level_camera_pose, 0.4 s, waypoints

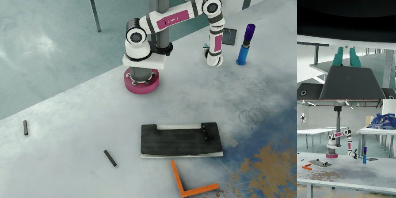R 275 841 1089, 7 38 92, -100 0 8, 15. Camera 857, -5 76 65, 100 6 0
R569710522507538592400500508015

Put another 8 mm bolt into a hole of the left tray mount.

R569711523507538592400500508015
